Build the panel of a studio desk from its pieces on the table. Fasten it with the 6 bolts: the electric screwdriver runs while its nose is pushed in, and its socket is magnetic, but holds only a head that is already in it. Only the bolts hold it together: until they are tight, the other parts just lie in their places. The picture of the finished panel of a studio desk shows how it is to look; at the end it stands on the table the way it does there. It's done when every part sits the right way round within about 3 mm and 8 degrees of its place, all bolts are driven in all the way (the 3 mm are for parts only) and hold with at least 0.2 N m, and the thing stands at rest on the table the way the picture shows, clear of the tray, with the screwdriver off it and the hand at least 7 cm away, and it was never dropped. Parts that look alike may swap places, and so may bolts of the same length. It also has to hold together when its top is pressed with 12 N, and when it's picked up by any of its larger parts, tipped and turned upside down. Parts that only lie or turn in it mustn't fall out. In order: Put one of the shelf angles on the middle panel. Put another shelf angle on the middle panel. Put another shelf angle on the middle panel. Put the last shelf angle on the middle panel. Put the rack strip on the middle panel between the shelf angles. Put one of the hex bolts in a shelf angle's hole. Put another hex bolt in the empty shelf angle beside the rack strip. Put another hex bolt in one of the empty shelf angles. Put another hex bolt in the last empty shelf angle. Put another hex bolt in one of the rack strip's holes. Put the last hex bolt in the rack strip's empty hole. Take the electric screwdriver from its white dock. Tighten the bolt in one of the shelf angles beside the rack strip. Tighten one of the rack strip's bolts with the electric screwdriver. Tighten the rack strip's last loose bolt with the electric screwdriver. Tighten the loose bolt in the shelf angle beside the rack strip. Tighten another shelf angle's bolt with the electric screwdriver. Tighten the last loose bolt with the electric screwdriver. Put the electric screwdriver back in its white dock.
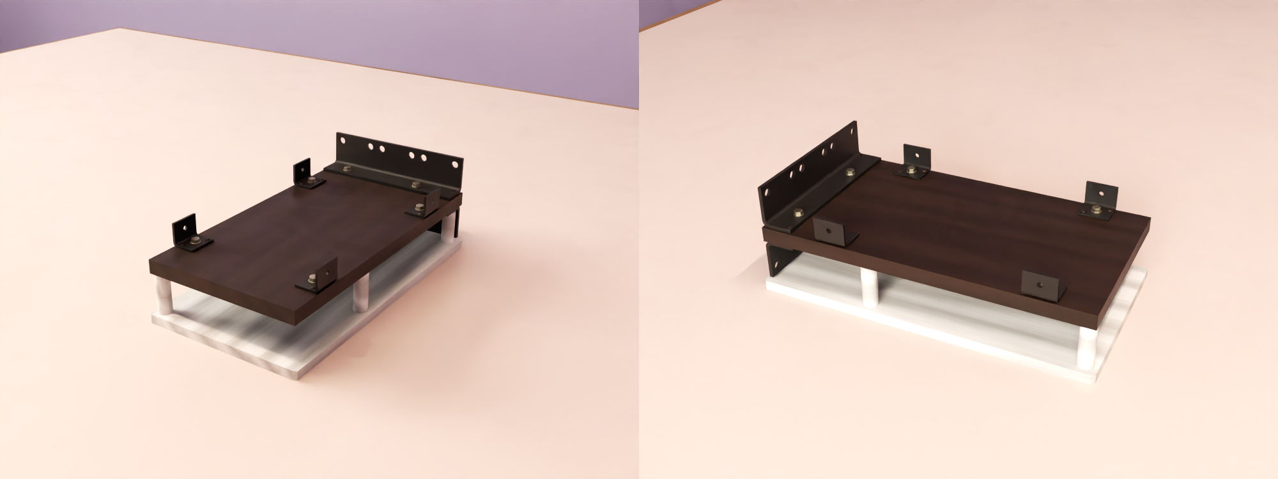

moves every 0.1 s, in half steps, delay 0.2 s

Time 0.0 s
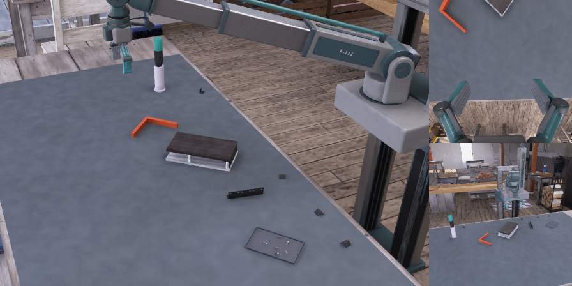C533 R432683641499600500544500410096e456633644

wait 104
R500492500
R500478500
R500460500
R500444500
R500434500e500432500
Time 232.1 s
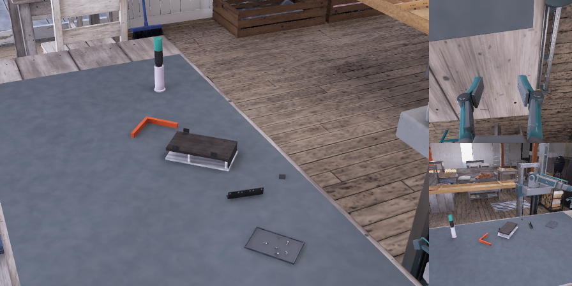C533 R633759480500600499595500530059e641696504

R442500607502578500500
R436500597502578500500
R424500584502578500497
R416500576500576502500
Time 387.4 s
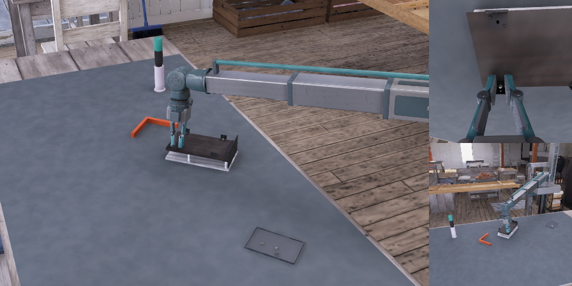C533 R472760656495599486596501472014e498701654

hold
hold
hold
hold
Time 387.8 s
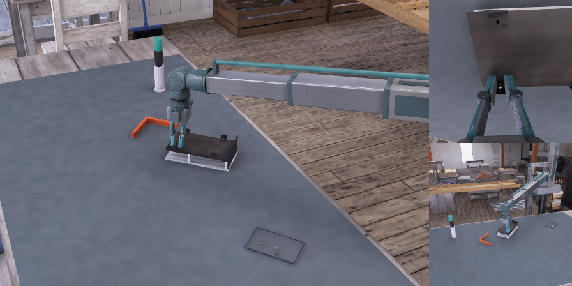C533 R472760656495599486596501472014e498701654

hold
hold
hold
hold
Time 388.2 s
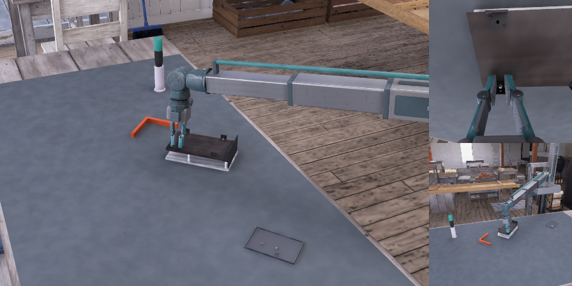C533 R472760656495599486596501472014e498701654

hold
hold
hold
hold
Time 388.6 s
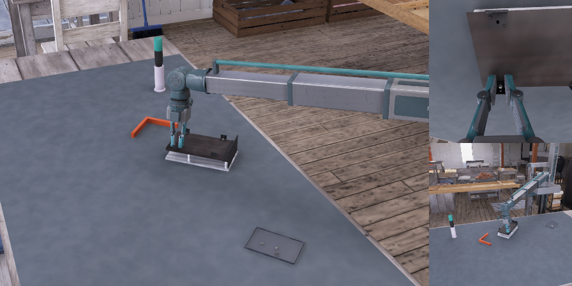C533 R472760656495599486596501472014e498701654

hold
hold
hold
hold
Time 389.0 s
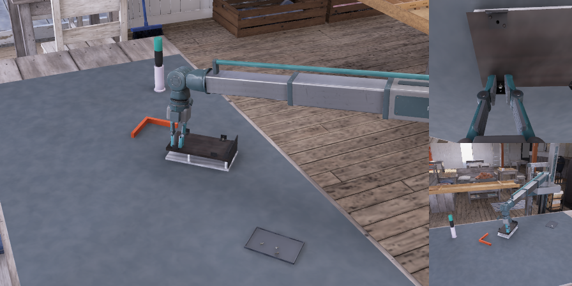C533 R472760656495599486596501472014e498701654

hold
hold
hold
hold
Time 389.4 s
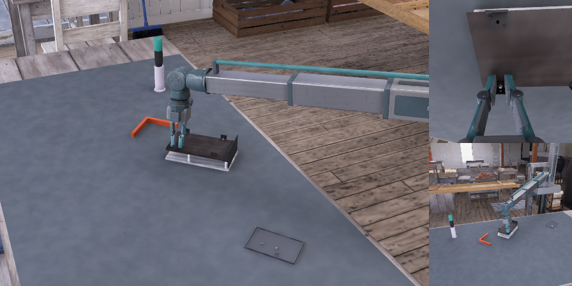C533 R472760656495599486596501472014e498701654

hold
R500500500
R500496500
R502488498500500500504
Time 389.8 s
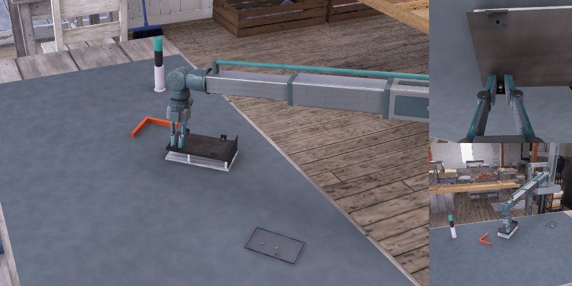C533 R472760656495599486596501472014e498701654

R506478494
R514472482500502500500
R525474465500506498500
R539482445502510498500
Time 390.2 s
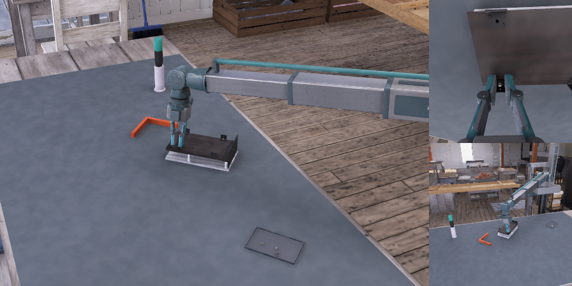C533 R473758656495599486596501472015e498699654

R552494425502512498500
R562502413504516498500
R568508406504516496500
R570508402504518496500
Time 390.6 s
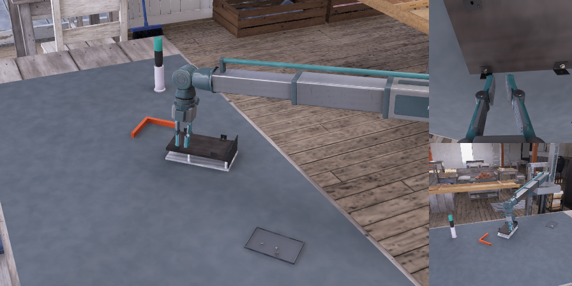C533 R479755648495599487595501467018e504696646

R570508400502516496500
R570508396502516498500
R570508396502516498500
R570510396504518496504
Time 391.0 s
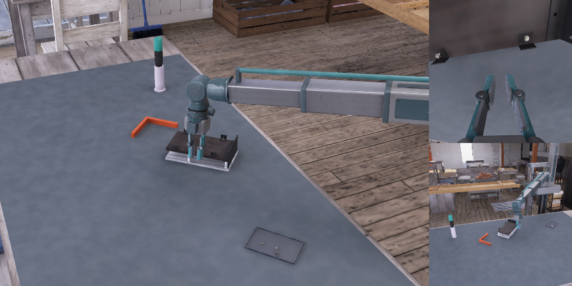C533 R490756631496599489591499458018e516697629

R572510398504518496500
R572510398504518496500
R572508398502516498500
R572508396502516498500
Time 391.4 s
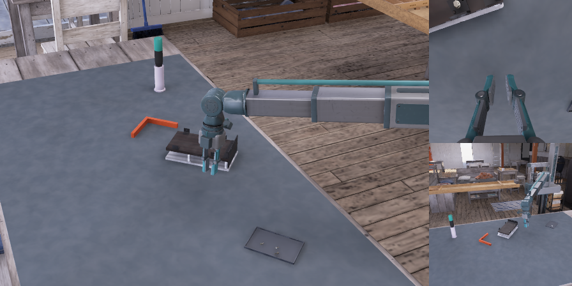C533 R503758613496600492586499449023e528698611

R570508396502516498500
R570508398504518498500
R570506400504518498500
R570504400502518498500
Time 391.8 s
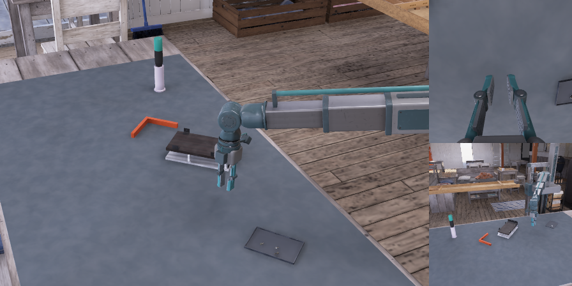C533 R515759595497600494580499440022e541699595

R570504400502516498500
R570506400502516498500
R572510398504516498500
R572512398502518498504
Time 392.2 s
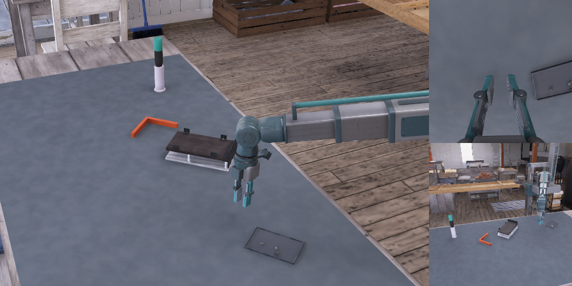C533 R527760578497600496573499432022e553699578

R572514398502518498500
R568512404502516498500
R562508413502514498500
R552504427502512498500
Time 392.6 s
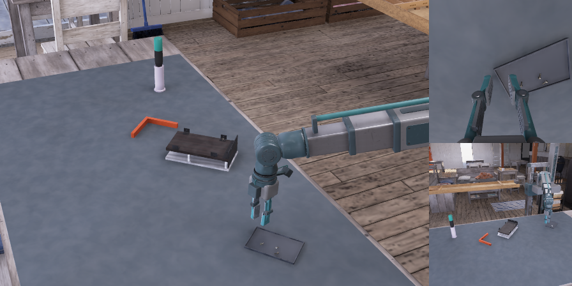C533 R539762560498600498566500425026e565701562

R539502447502510498500
R525502467
R512500486500502500503
R504500494500500500503
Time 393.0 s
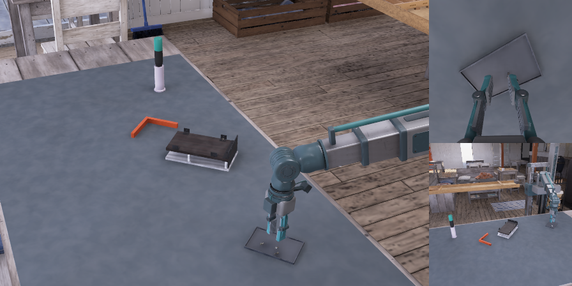C533 R549763547499600500560501420026e573701550

R500500498498500500503
R500500500500500500494
hold
R500500500500500500500
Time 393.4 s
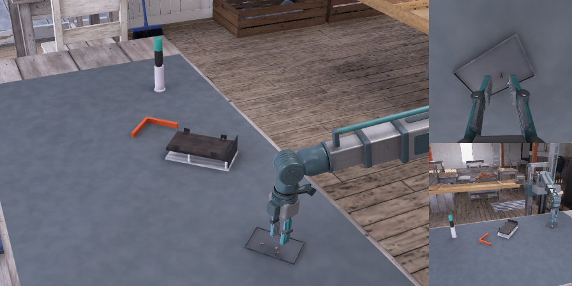C533 R550763545499600500559501419029e575701549

hold
hold
hold
hold
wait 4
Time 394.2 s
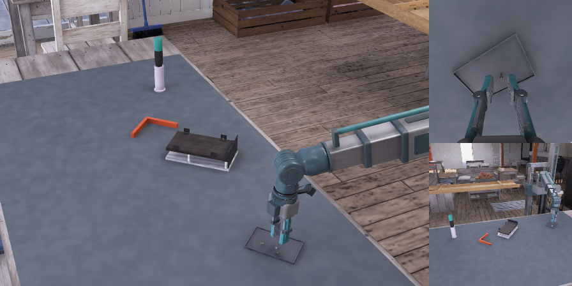C533 R550763545499600500559500419024e575701549

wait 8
R500500500500500500503
R500504500500500500503
R500510500500502500493
R500518500
R502526500500504500486
R502530498500504500500
R500530498500504500500
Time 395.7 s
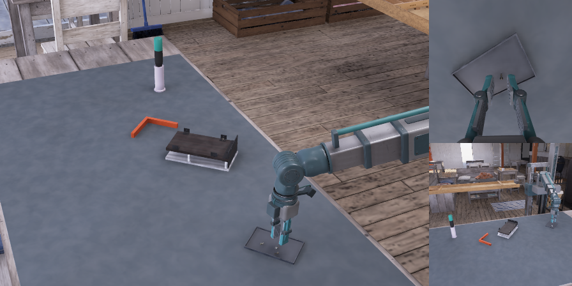C533 R550765545499600500558500419016e575702549

R500526498
R500520500
R500512500
R500506500500500500503
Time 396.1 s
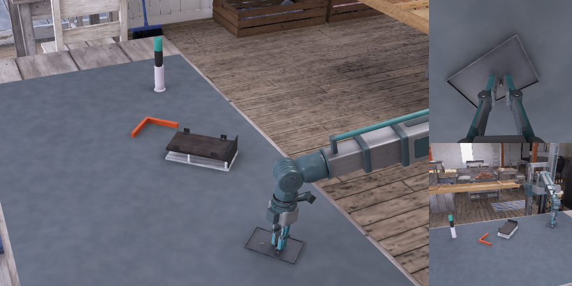C533 R551770545499600500557500418012e575707548

hold
R500502498500500500497
R500504498500500500495
R500498498
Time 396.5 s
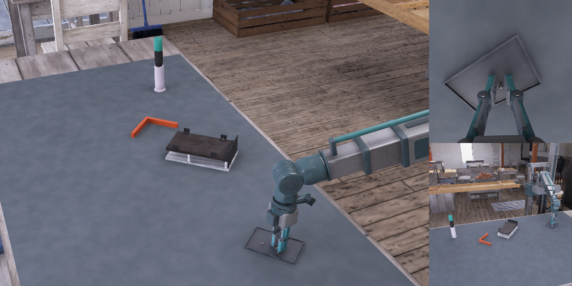C533 R551771545499600500557500418016e574708548

R498502500
hold
R500500500
hold
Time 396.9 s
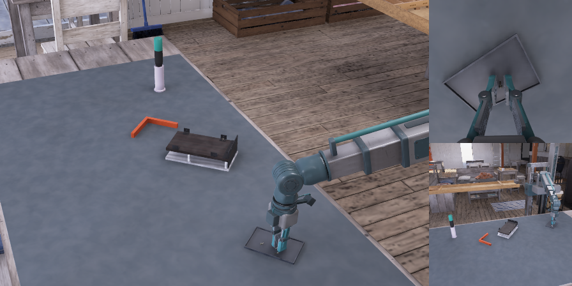C533 R551771544499600500557500418011e574708548

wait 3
R500500500500500500495
R500502500
R500504500
hold
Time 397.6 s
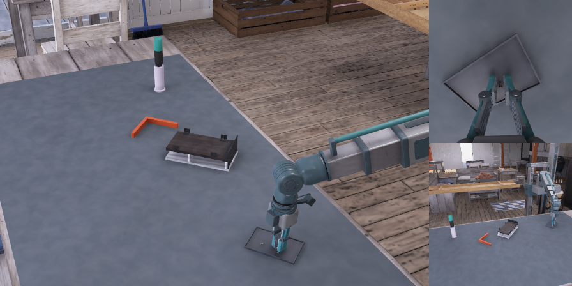C533 R551771544499600500557500418010e574708548

hold
R500504500500500500497
hold
hold
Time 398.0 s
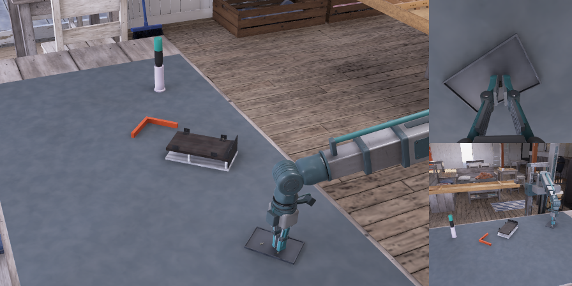C533 R551771544499600500557500418006e575708548

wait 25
R500502500
R500498500
R498492500500492500500
R494486502500482500500
R490484504500462500500
R484486506500442500500
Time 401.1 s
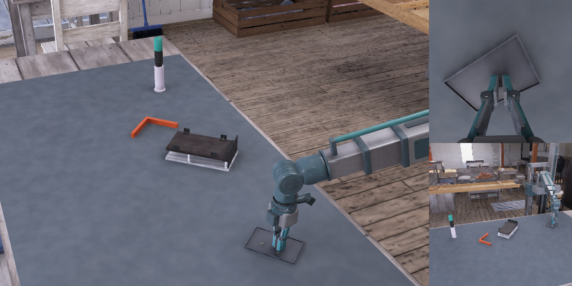C533 R551771544499600500557500418006e575707548

R478492508500422500500
R472498511500408500500
R470502513500400500500
R468502515500398500500
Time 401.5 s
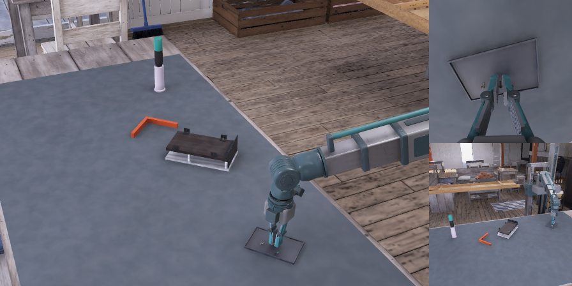C533 R548768545499600500579501439006e572705549

R472504513500408500500
R476508511500424500500
R484512506500446500500
R490514504500466500500
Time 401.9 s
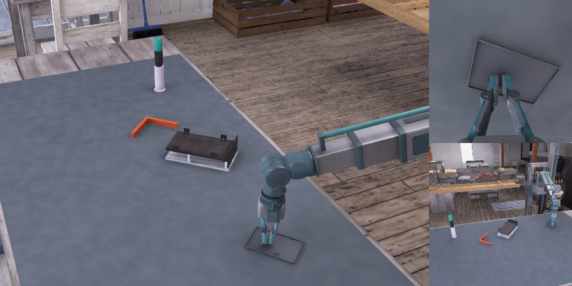C533 R542769548499600499600501499006e567706551

R496512502
R498512502
hold
R500512502502500500508
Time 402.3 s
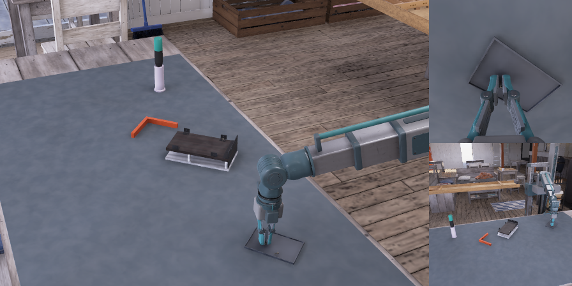C533 R541770548499600499598501519006e565707552

hold
hold
hold
hold
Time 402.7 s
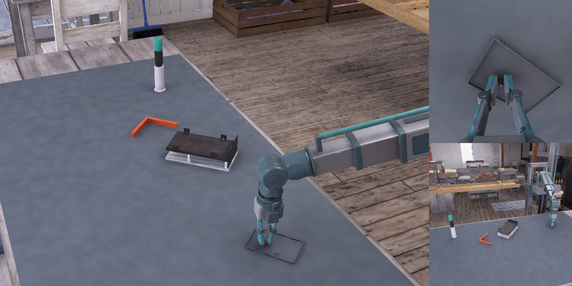C533 R541770549498600499598502520015e565707552

hold
hold
hold
hold
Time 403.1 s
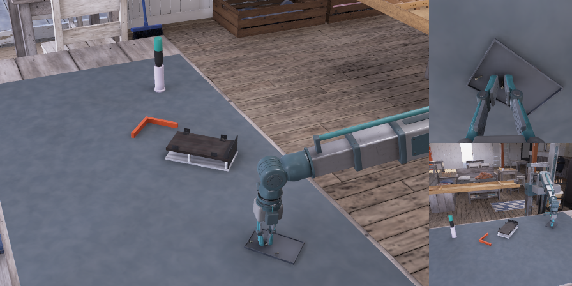C533 R541771549499600500598501520013e565708552

hold
hold
hold
hold
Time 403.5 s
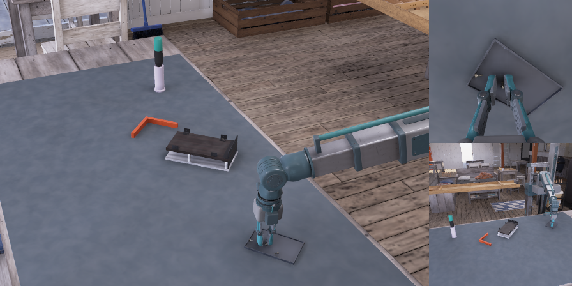C533 R541771549499600500598501519014e565708552

hold
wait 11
R500498500
R500494500
R500484498504500502500
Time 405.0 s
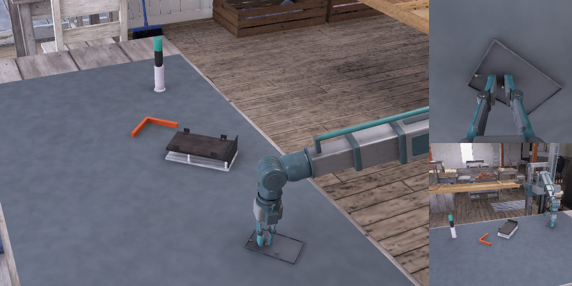C533 R541771549499600500598501519014e565708552

R500476496510500504504
R502474492524500505500
R502478490540500507500
R502482488556500511497
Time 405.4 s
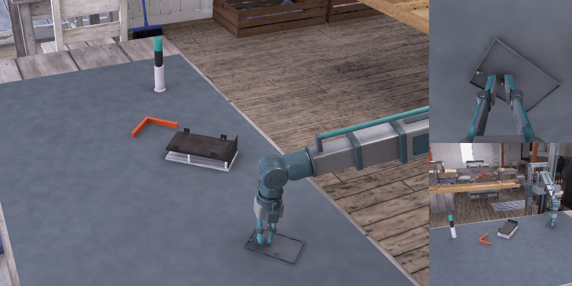C533 R541769548498600503598502520016e565706551

R504488484566500515500
R506492482572500516500
R508494480574498516500
R508496480574498514500
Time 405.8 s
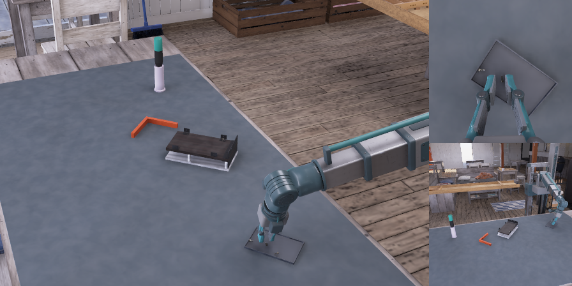C533 R541766546493595530598501520016e568706535

R506496482574500514503
R506498484570500514500
R504498484564500515500
R504498488550500511500
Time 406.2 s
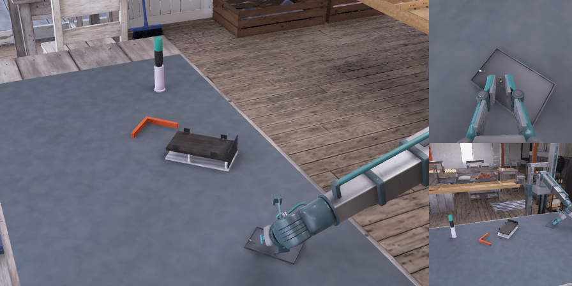C533 R543765543484568571598501521016e573717514

R502500492536500507500
R502500496520500504500
R500502498
hold
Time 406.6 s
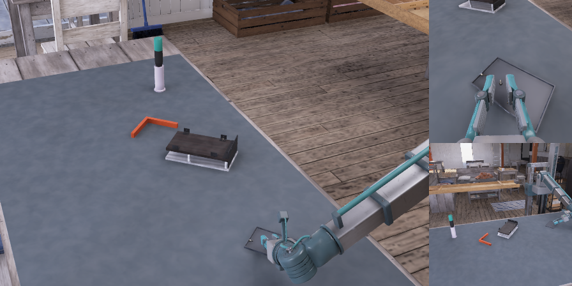C533 R543765541481544588598501521019e574730503

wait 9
R500500500500500500503
R500502504
R498506508500498500494
R496514514
